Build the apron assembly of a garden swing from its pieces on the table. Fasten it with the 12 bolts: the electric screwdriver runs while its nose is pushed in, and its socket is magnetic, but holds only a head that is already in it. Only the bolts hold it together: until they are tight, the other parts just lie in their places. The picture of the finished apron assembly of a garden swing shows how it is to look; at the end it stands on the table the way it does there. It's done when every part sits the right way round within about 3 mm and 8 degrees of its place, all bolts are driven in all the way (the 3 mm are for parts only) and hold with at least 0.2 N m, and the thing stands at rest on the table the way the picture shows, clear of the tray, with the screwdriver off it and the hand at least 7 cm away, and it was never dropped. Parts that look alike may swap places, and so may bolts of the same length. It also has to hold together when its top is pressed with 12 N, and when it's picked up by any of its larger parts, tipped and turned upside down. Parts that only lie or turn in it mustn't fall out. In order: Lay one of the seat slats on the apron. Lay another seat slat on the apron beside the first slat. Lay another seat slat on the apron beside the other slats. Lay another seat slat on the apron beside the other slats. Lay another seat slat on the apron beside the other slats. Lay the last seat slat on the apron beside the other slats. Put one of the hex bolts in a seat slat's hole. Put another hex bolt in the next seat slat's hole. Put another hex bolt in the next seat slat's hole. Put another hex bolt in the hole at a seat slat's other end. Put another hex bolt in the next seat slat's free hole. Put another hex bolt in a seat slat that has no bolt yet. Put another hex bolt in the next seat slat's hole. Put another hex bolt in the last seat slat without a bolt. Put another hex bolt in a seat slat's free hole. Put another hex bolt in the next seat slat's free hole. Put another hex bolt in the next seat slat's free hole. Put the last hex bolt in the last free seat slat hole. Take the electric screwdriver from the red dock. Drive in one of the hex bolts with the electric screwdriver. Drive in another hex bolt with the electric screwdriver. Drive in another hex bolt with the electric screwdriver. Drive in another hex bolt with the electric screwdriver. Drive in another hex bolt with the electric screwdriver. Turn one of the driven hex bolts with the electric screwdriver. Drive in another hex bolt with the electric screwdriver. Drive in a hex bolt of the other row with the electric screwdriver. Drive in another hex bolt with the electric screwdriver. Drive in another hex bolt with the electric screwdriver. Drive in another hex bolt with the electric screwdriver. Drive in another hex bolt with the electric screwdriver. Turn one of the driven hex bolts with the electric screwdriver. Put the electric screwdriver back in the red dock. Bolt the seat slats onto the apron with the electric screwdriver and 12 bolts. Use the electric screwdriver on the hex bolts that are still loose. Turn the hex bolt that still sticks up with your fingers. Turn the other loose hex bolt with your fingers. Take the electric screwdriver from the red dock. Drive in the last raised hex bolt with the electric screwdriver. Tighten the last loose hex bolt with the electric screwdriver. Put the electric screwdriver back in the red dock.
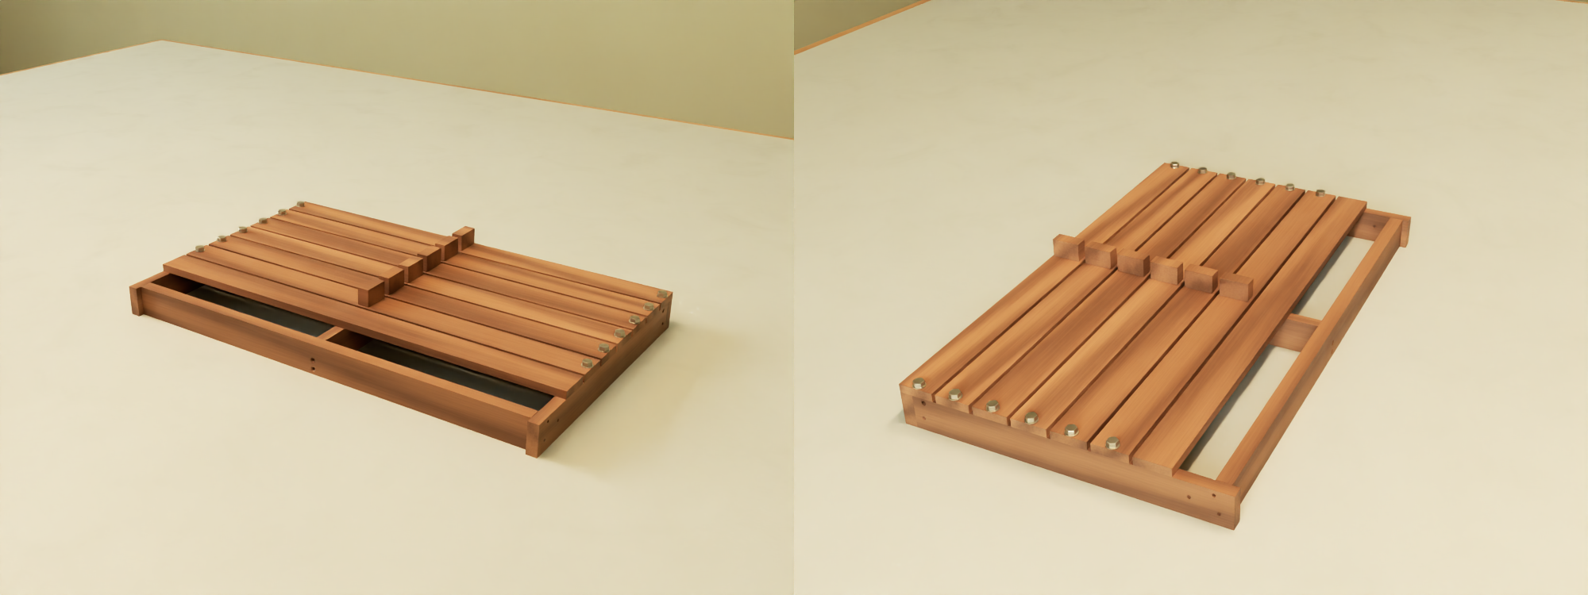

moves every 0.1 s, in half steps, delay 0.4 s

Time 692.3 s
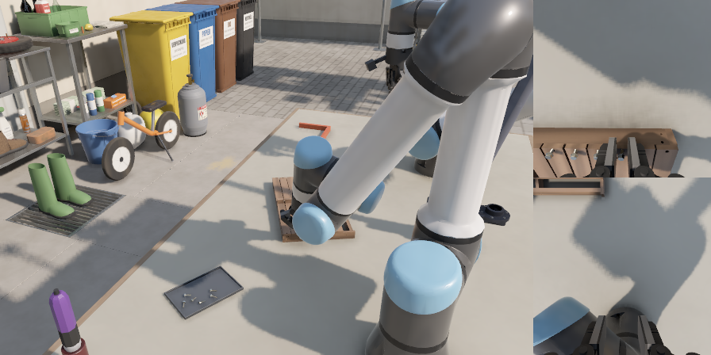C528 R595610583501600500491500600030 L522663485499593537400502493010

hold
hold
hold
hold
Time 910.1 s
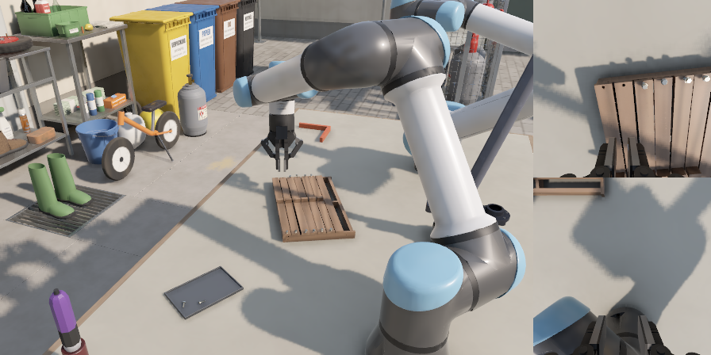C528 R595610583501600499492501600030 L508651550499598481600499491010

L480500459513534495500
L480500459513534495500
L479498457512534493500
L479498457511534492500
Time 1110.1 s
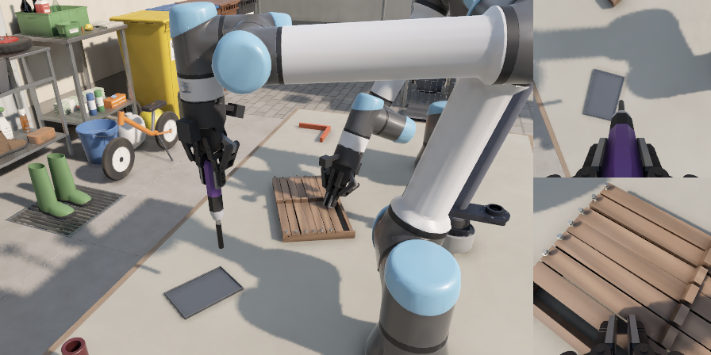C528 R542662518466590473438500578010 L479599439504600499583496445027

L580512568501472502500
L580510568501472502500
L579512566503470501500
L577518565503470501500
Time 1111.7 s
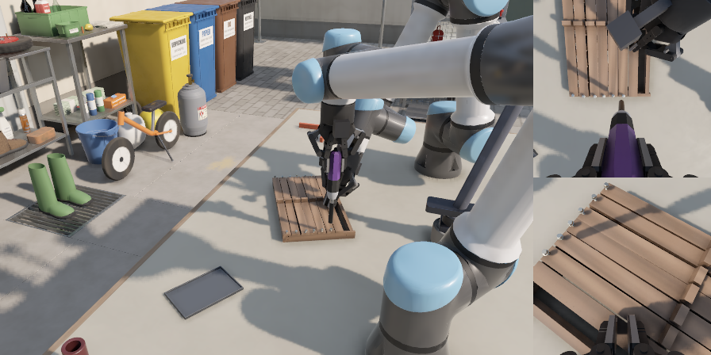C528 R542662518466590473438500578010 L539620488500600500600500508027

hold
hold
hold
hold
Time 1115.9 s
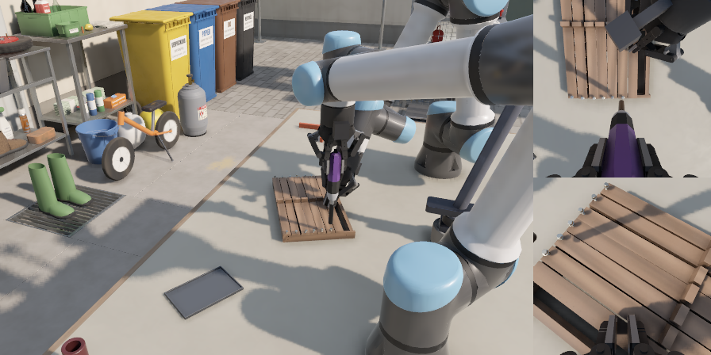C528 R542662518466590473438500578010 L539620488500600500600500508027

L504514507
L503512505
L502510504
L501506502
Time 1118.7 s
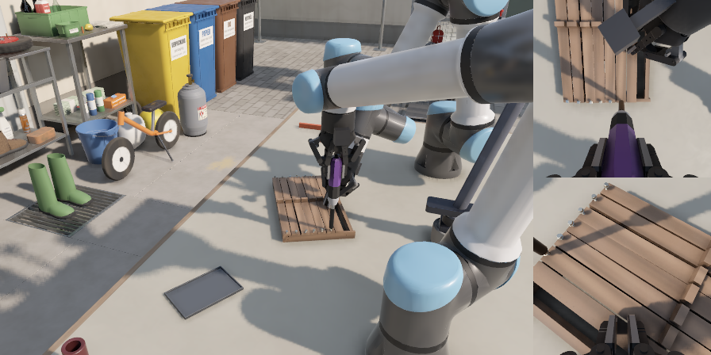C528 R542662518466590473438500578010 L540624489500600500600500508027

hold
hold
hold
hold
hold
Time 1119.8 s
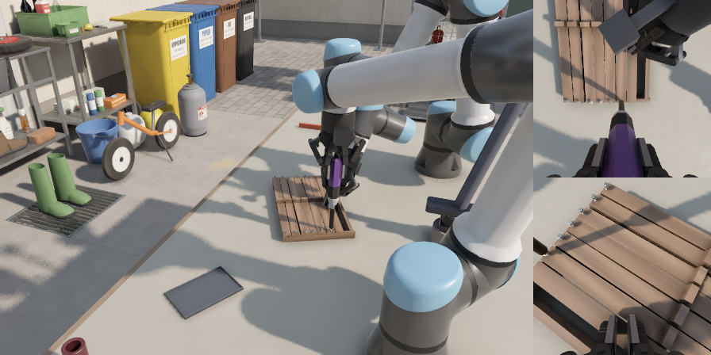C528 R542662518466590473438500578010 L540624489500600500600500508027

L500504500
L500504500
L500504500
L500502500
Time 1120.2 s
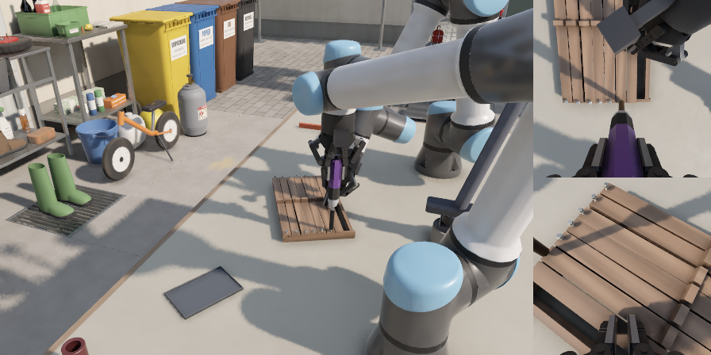C528 R542662518466590473438500578010 L540625489500600500600500508027

L499502498
hold
hold
L500502500
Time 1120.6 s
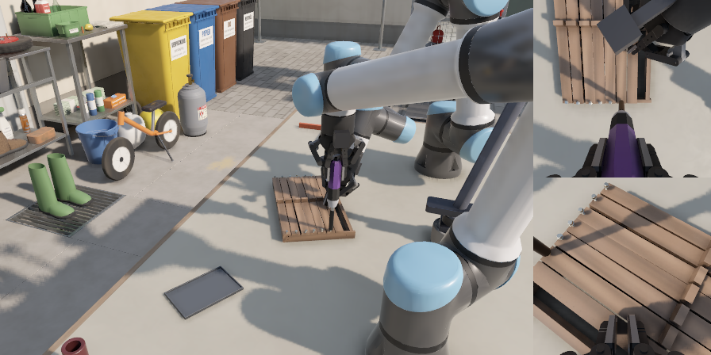C528 R542662518466590473438500578010 L540625489500600500600500508027

hold
hold
hold
hold
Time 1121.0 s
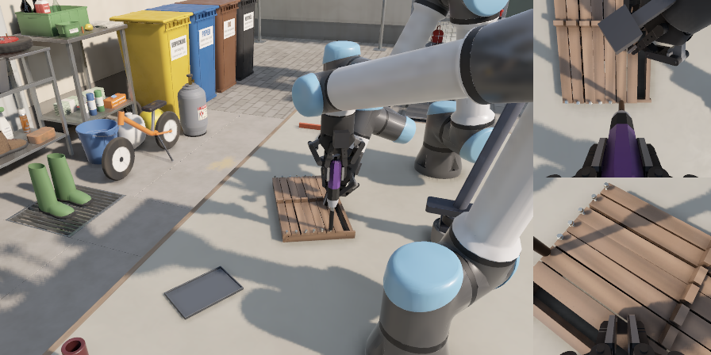C528 R542662518466590473438500578010 L539625489501600500600499508027

hold
hold
hold
hold
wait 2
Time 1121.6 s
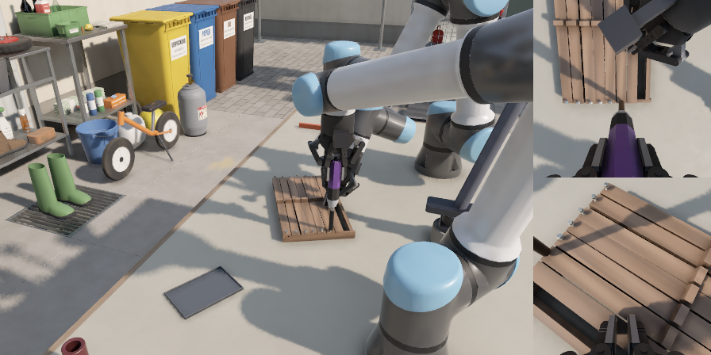C528 R542662518466590473438500578010 L539625489500600500600499508027

hold
hold
hold
hold
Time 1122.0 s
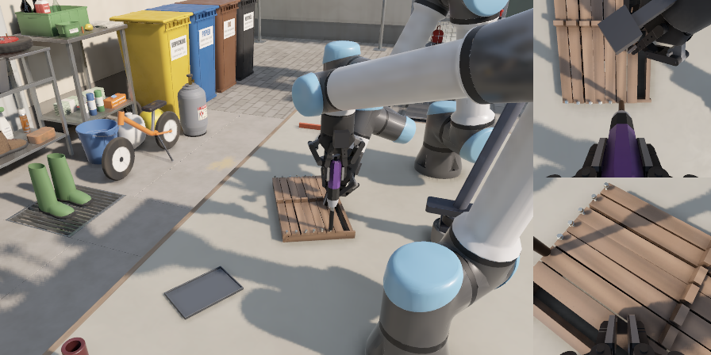C528 R542662518466590473438500578010 L539625489500600500600499508027

hold
hold
hold
hold
hold
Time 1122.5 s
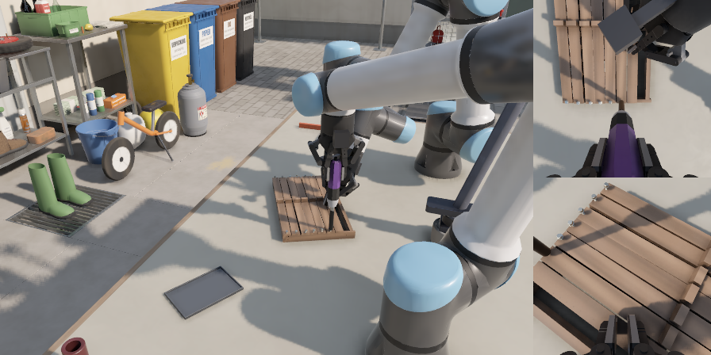C528 R542662518466590473438500578010 L539625489500600500600499508027

hold
hold
hold
hold
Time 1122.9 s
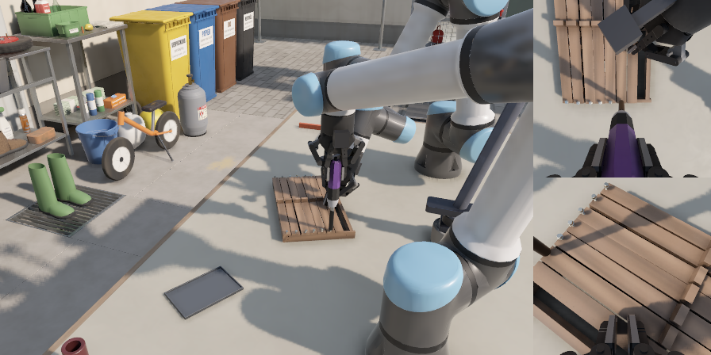C528 R542662518466590473438500578010 L539625489500600500600499508027

hold
L500506500
L500508500
L500510500
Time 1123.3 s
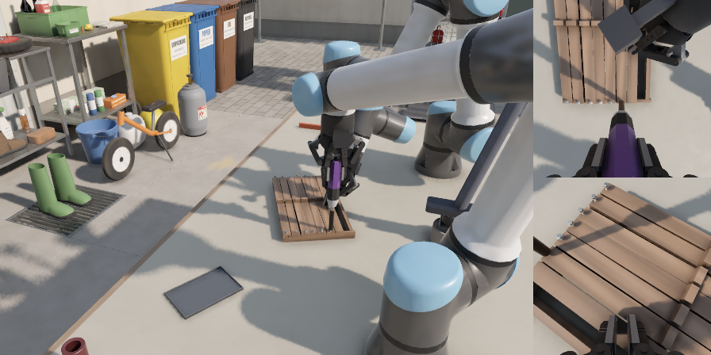C528 R542662518466590473438500578010 L539625489500600500600499508027

hold
L500508500
L500510500
hold
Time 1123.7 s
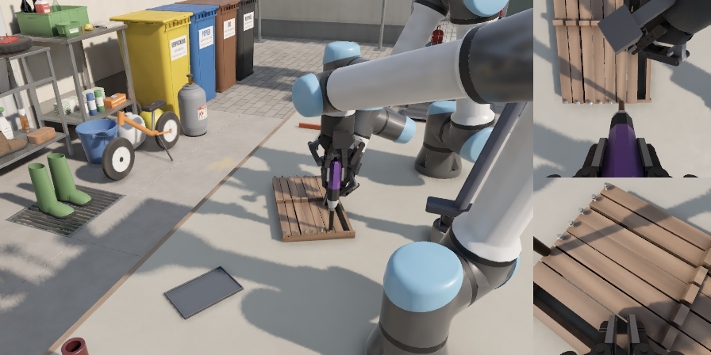C528 R542662518466590473438500578010 L539626489500600500600499508027

L499510498
hold
hold
L502512499
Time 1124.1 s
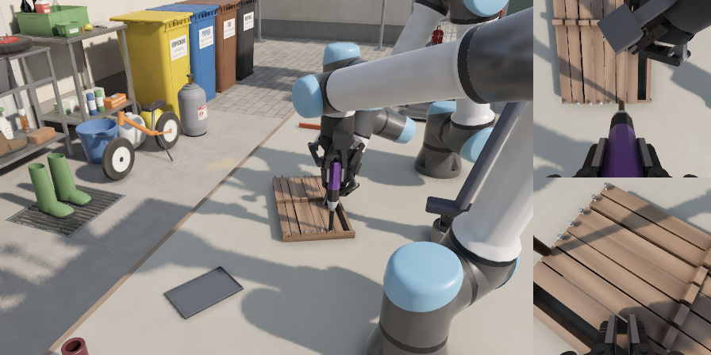C528 R542662518466590473438500578010 L539626489501600500600499508027

hold
hold
hold
hold
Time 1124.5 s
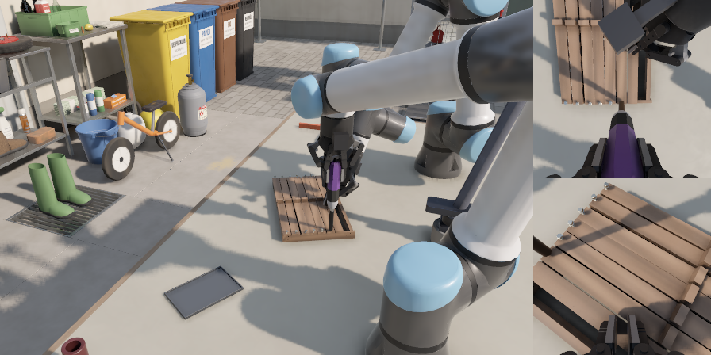C528 R542662518466590473438500578010 L539627489501600500600499508027

hold
hold
hold
L500512500
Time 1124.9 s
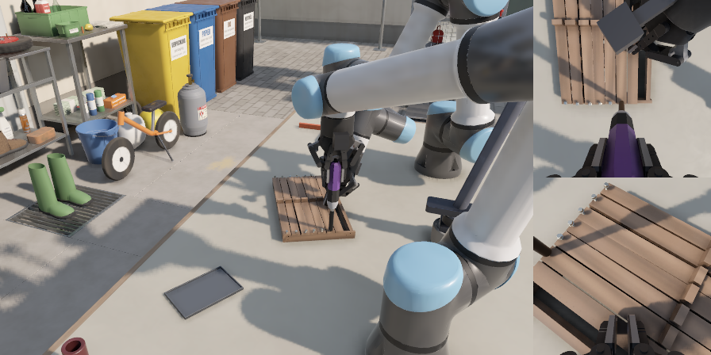C528 R542662518466590473438500578010 L539627489500600500600500508027

hold
hold
hold
hold
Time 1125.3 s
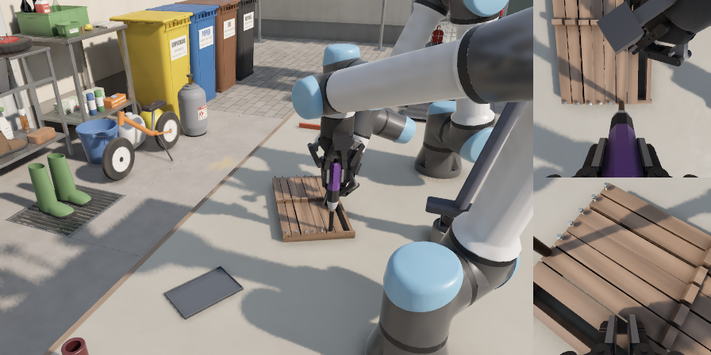C528 R542662518466590473438500578010 L539627489500600500600500508027

hold
hold
hold
hold
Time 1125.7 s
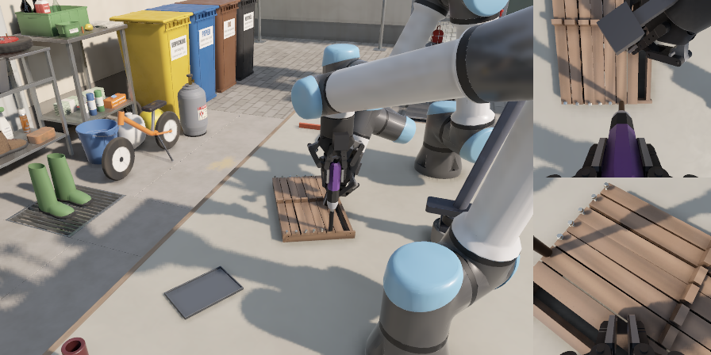C528 R542662518466590473438500578010 L539627489501600500600499508027

L501512497
hold
hold
hold
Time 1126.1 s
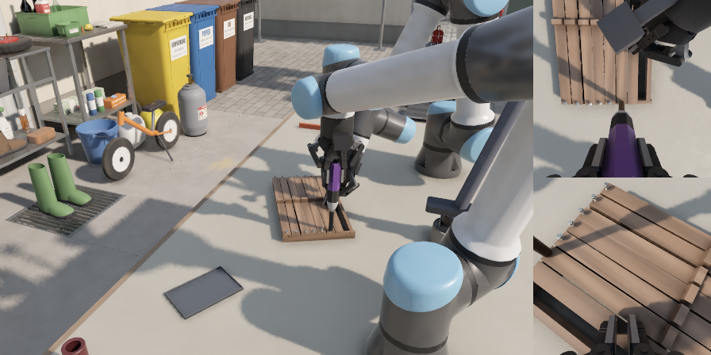C528 R542662518466590473438500578010 L539627489501600500600499508027

hold
hold
hold
hold
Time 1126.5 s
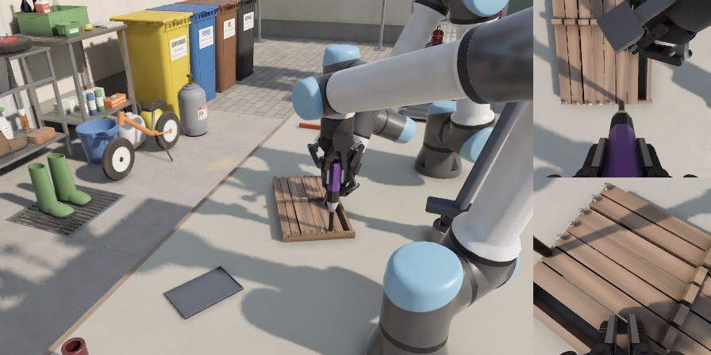C528 R542662518466590473438500578010 L539627489501600500600499508027

L500512500
hold
hold
hold
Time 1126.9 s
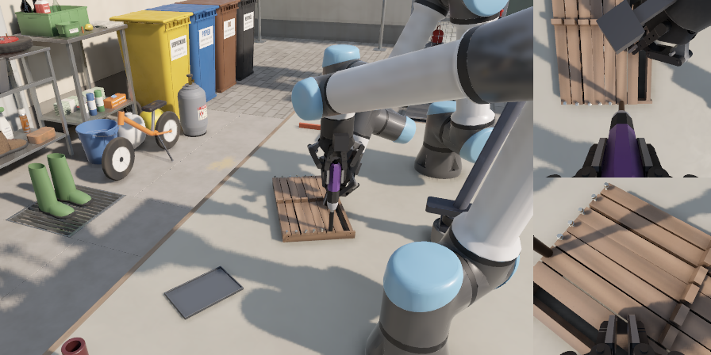C528 R542662518466590473438500578010 L539627489501600500600499508027

hold
hold
hold
hold
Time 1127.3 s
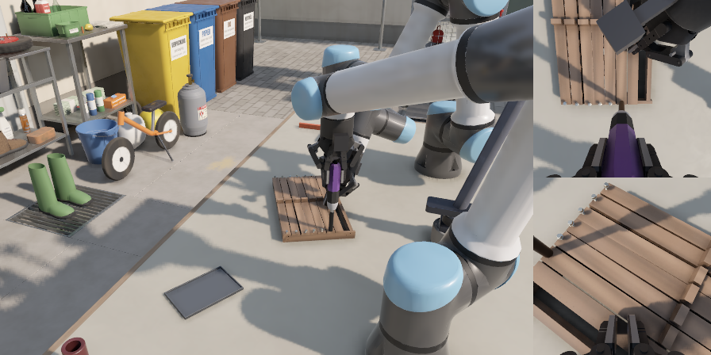C528 R542662518466590473438500578010 L539628489501600500600499508027

hold
hold
hold
hold
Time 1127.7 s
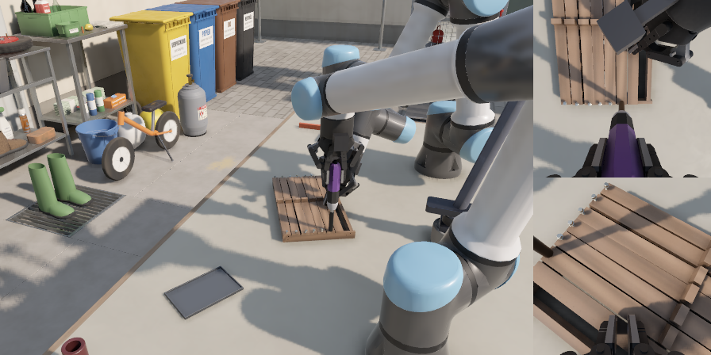C528 R542662518466590473438500578010 L539628489501600500600499508027

hold
R500516500500500500497
R500516500500500500509
hold
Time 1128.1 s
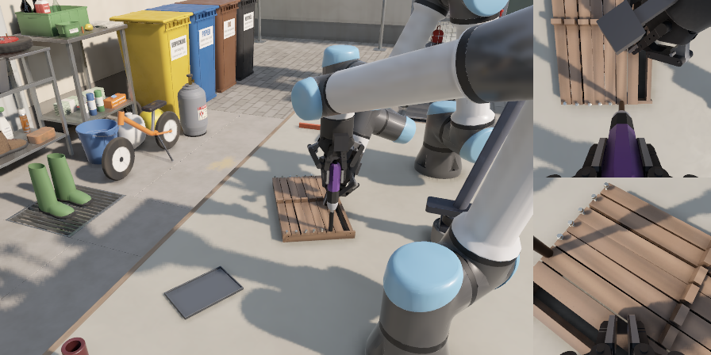C528 R542662518466590473438500578010 L539628489501600500600499508027

hold
R501516497501500497500
hold
hold
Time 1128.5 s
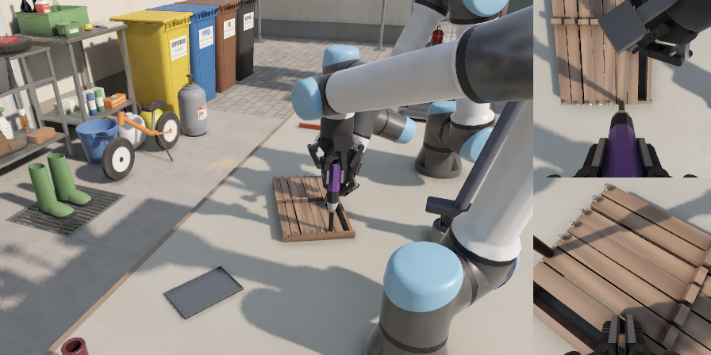C528 R542662519465590473438499578009 L539628489501600500600499508027

hold
hold
hold
hold
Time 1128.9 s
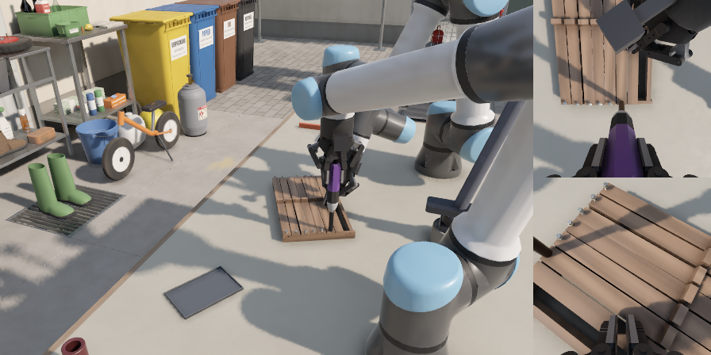C528 R542662519466590473438500578009 L539628489501600500600499508027

hold
hold
hold
hold
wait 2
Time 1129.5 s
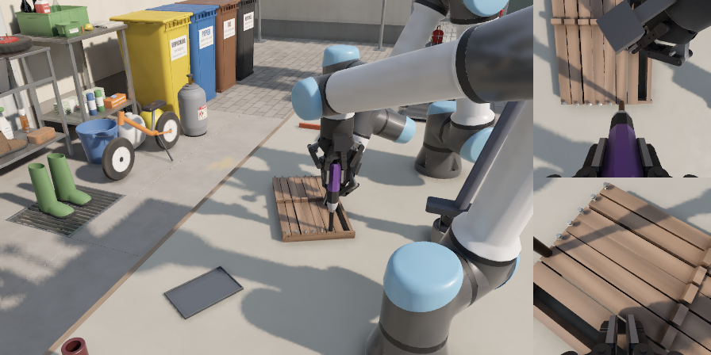C528 R542662519466590473438500578009 L539628489501600500600499508027

hold
hold
hold
hold
hold
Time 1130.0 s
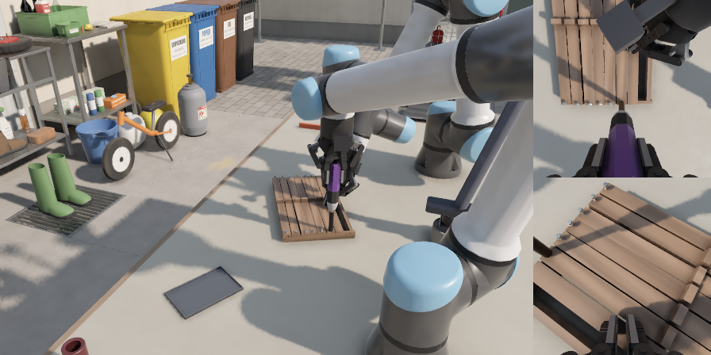C528 R542662519466590473438500578009 L539628489501600500600499508027

hold
hold
hold
hold
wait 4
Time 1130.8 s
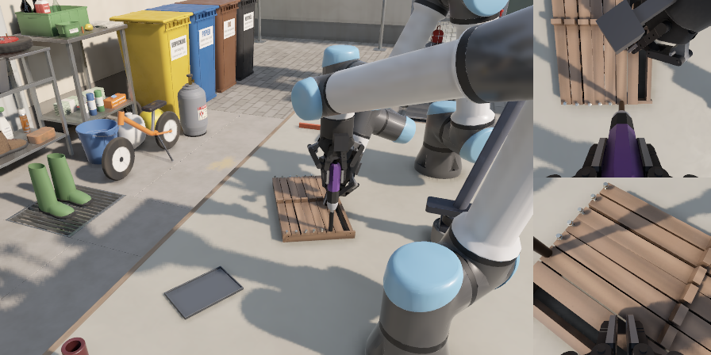C528 R542662519466590473438500578009 L539628489501600500600499508027

hold
hold
hold
hold
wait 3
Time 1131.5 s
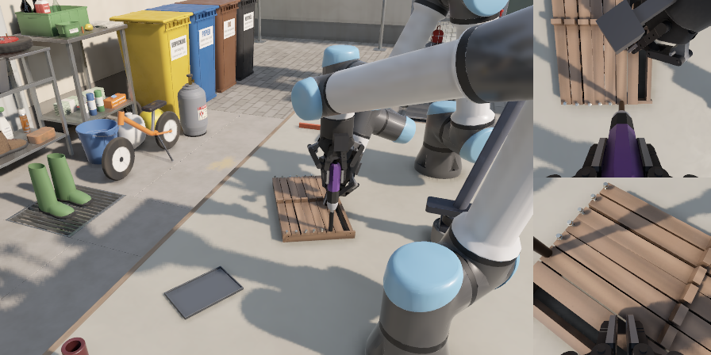C528 R542662519466590473438500578009 L539628489501600500600499508027

hold
hold
hold
hold
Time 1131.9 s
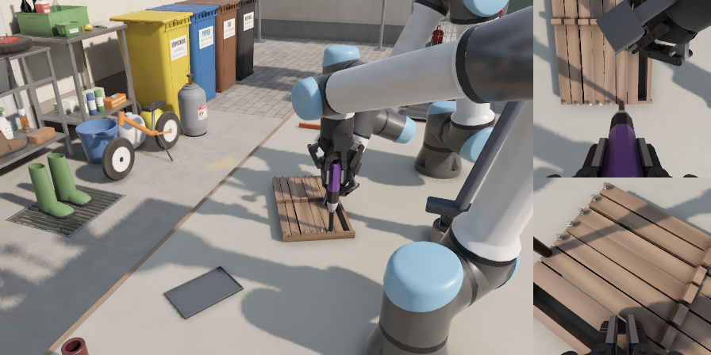C528 R542662519466590473438500578009 L539628489501600500600499508027

hold
hold
hold
hold
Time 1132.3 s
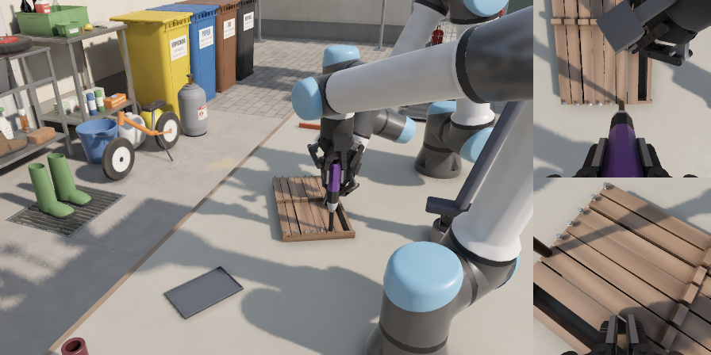C528 R542662519466590473438500578009 L539628489501600500600499508027

hold
hold
hold
hold
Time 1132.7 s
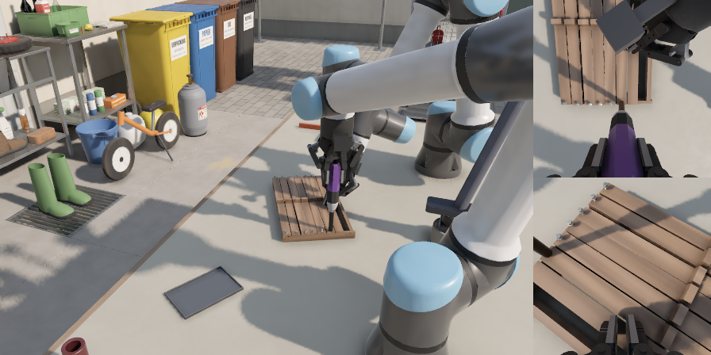C528 R542662519466590473438500578009 L539628489501600500600499508027

hold
hold
hold
hold
hold
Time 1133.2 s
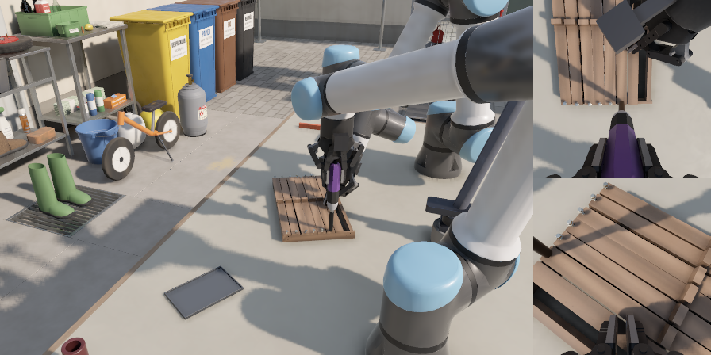C528 R542662519466590473438500578009 L539628489501600500600499508027

hold
L501508497
L501498497
L500488500
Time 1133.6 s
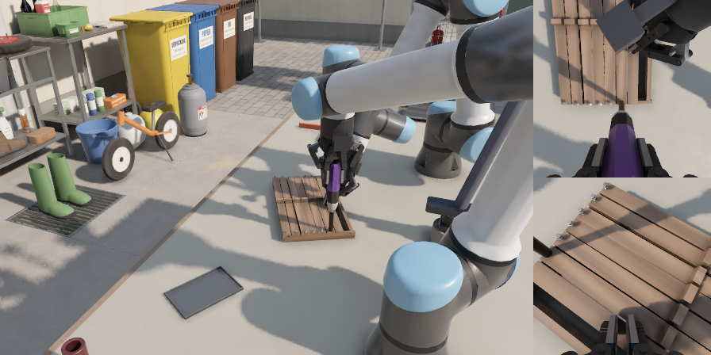C528 R542662519466590473438500578009 L539628489501600500600499508027

L500482500
L500476500
L497478499
L496488500
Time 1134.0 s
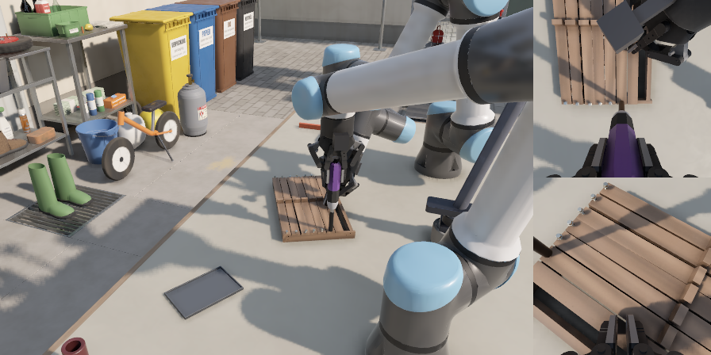C528 R542662519466590473438500578009 L539626489501600500600499508027

L488492500
L481496499
L479500500
L481502499
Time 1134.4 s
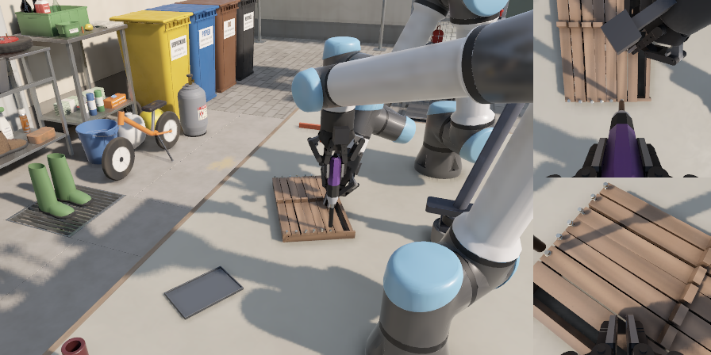C528 R542662519466590473438500578009 L539623489500600500600500508027

L486502499
hold
hold
hold
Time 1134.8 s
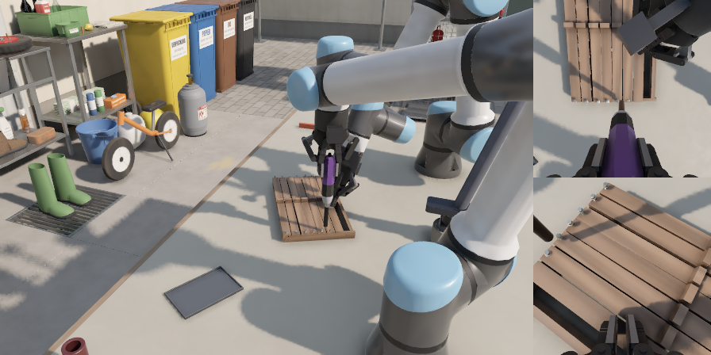C528 R542662519466590473438500578009 L535623489501600500600499508027

hold
hold
hold
hold
hold
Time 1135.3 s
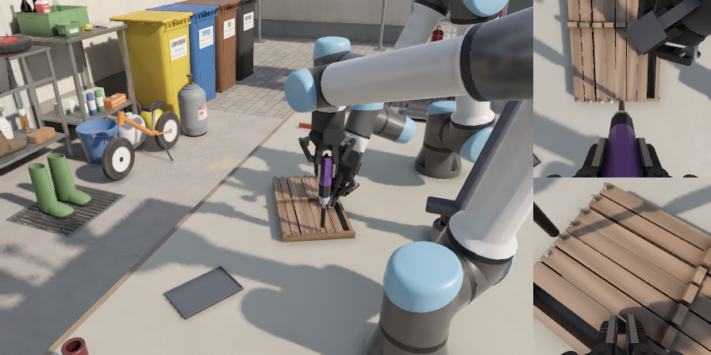C528 R542662519466590473438500578009 L534623489500600500600500508027

hold
hold
hold
hold
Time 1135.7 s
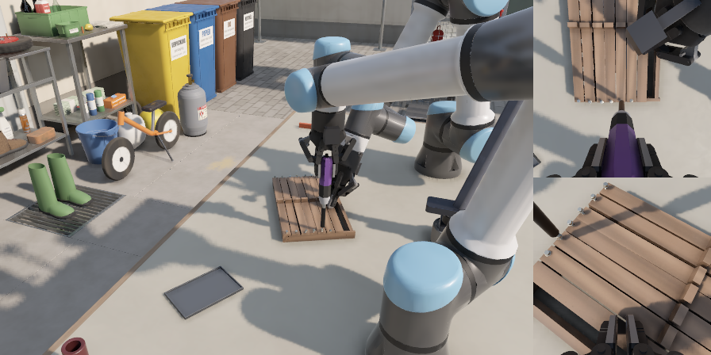C528 R542662519466590473438500578009 L534623489500600500600500508027

hold
hold
hold
hold
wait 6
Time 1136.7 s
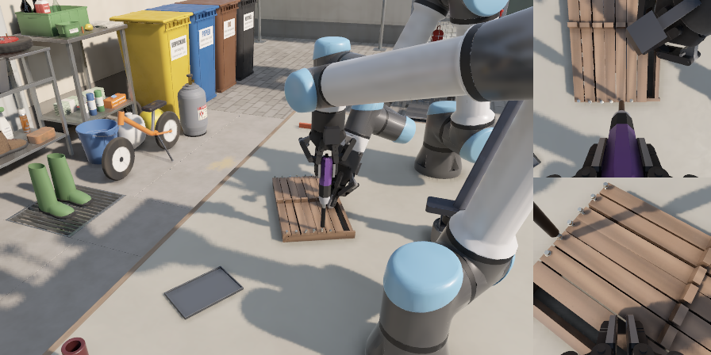C528 R542662519466590473438500578009 L534623489500600500600500508027

hold
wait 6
L498500501
L497500499
L497502499
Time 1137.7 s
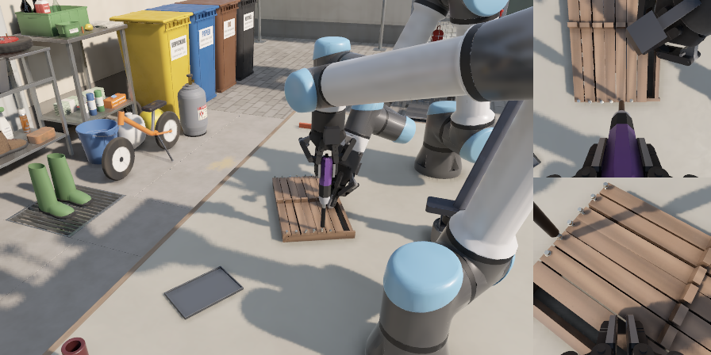C528 R542662519466590473438500578009 L534623489500600500600500508027

L497506499
L500510500
L500512500
L500510500
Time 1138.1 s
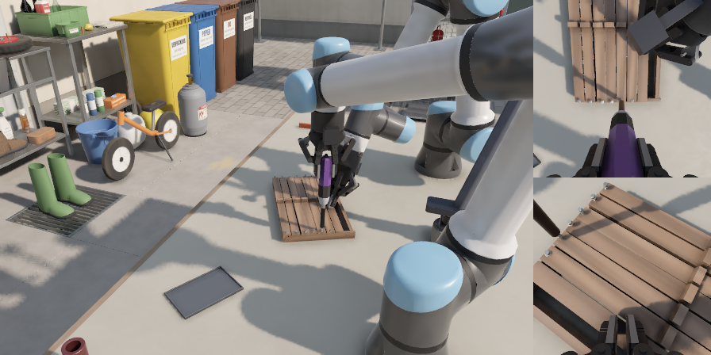C528 R542662519466590473438500578009 L534623489500600500600500508027

hold
L499502498
hold
L500502500
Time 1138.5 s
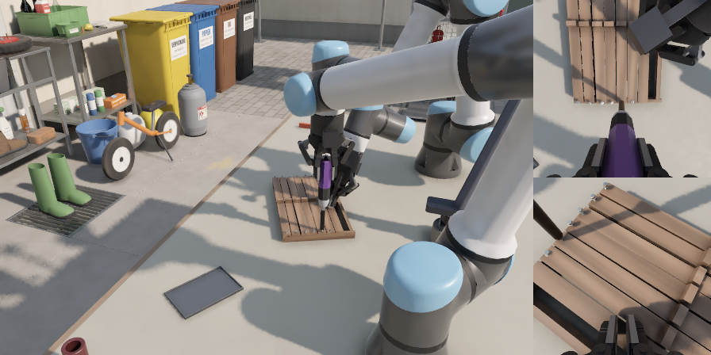C528 R542662519466590473438500578009 L534625489501600500600499508027

hold
hold
hold
hold
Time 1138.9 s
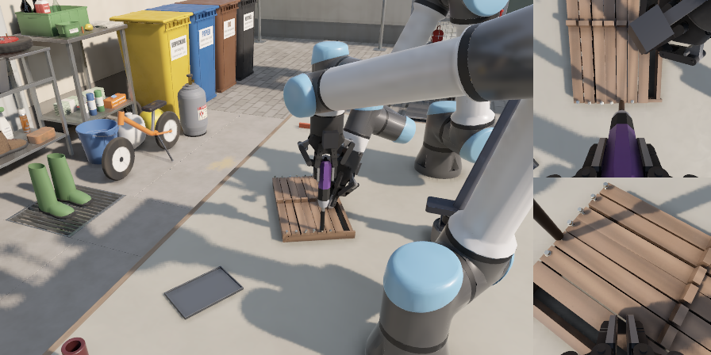C528 R542662519466590473438500578009 L534625489501600500600499508027

hold
hold
hold
hold
hold
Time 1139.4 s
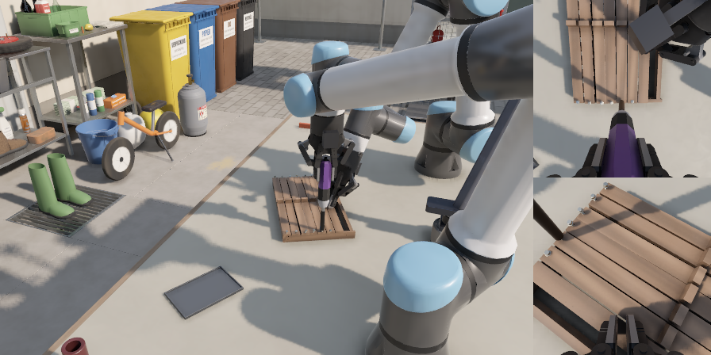C528 R542662519466590473438500578009 L534625489501600500600499508027

hold
hold
hold
hold
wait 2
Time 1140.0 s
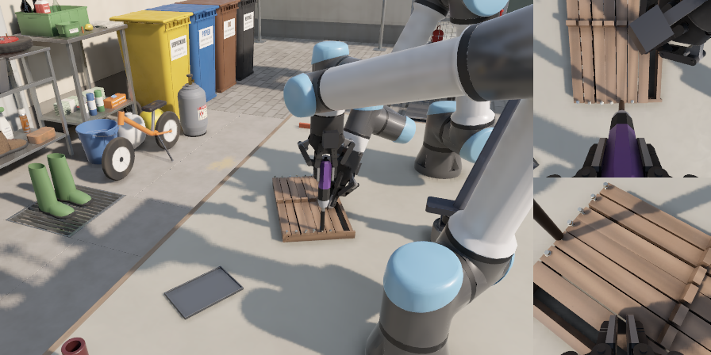C528 R542662519466590473438500578009 L534625489501600500600499508027

hold
hold
hold
hold
hold
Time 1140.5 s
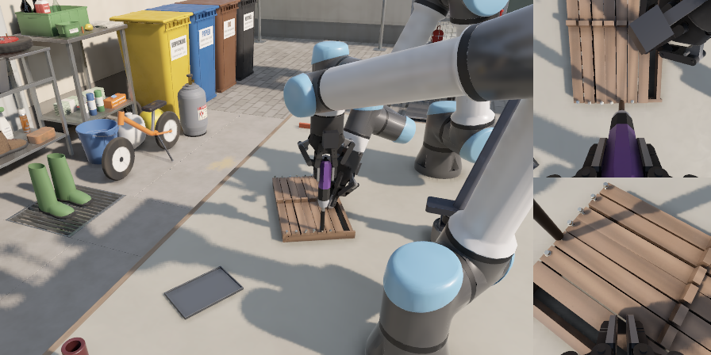C528 R542662519466590473438500578009 L534625489501600500600499508027

hold
hold
hold
hold
